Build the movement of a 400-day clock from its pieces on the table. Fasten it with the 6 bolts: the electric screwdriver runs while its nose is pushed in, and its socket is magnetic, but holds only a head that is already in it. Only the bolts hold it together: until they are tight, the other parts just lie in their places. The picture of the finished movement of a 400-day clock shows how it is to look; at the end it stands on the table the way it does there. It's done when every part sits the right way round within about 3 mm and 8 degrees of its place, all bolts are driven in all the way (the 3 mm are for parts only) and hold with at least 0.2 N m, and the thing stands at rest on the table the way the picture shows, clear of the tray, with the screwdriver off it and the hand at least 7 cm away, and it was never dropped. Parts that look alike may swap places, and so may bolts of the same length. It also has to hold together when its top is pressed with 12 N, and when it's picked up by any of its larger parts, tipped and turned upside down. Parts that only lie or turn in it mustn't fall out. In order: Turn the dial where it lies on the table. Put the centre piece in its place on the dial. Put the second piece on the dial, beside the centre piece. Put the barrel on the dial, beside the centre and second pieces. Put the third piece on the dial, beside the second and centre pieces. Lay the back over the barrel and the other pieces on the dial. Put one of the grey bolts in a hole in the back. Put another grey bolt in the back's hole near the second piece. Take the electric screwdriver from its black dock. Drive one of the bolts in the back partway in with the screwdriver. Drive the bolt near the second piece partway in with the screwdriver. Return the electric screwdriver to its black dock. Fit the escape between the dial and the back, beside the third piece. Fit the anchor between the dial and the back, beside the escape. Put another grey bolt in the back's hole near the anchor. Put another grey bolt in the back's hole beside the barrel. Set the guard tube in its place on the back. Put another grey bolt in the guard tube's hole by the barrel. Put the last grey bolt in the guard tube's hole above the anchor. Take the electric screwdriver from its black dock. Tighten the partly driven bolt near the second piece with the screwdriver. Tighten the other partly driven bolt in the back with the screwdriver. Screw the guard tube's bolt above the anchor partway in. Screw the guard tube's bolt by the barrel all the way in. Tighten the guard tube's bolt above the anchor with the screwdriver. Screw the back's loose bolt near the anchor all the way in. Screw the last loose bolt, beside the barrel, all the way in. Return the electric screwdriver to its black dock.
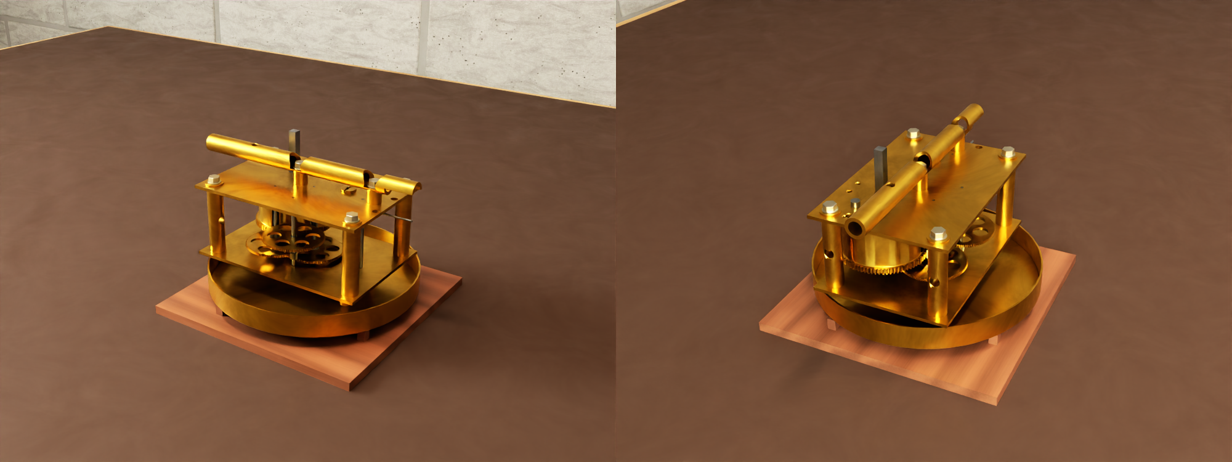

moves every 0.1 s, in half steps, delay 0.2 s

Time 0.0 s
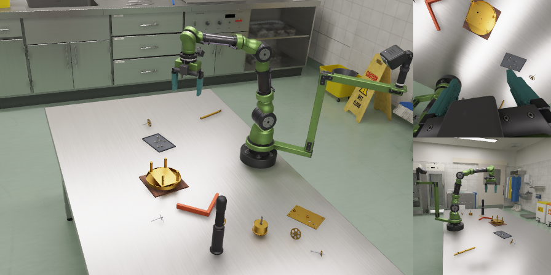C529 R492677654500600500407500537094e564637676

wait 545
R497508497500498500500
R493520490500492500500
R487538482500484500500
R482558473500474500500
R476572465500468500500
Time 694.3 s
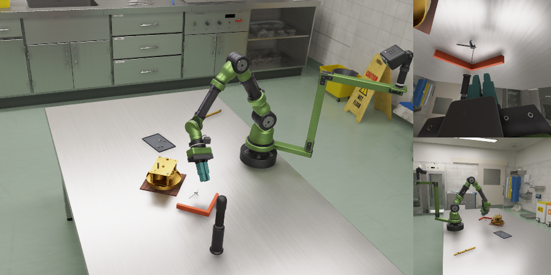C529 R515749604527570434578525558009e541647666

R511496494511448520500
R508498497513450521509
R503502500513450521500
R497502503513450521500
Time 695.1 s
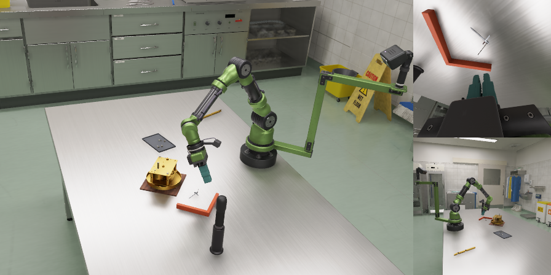C529 R517749602537590477506523597008e542648657

R476506496518452524500
R472506494518454527500
R469506491518454527500
R466510486518454527500
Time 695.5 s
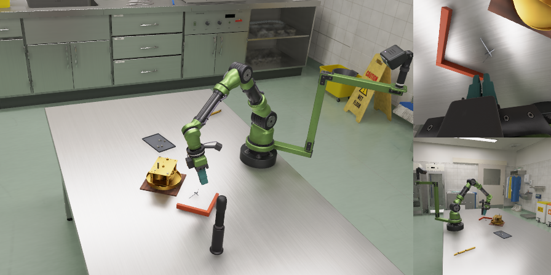C529 R513750602525597501467507594008e543651650

R463514480518456527500
R466522483517462526500
R472530489514468523500
R482534496508482514500
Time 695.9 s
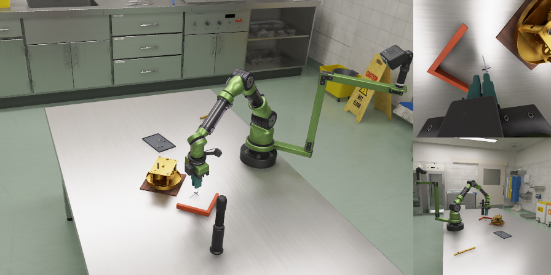C529 R505752599501598519439485578008e544655642

R492532503
R497520506500500500500
R500508503
hold
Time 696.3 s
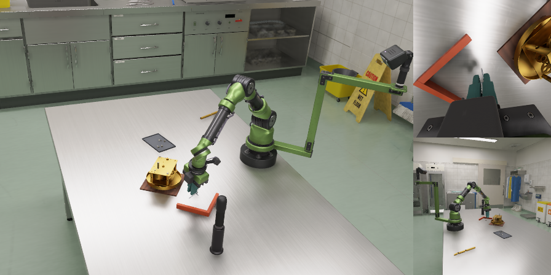C529 R502759598491597524432476569008e545659636

hold
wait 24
R501500501
R504506507
R508512511
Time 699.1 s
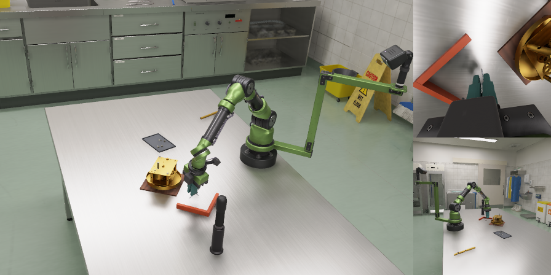C529 R502759598491597524432476569008e544659636

R508516514
R506516514
R500516511
R499516507
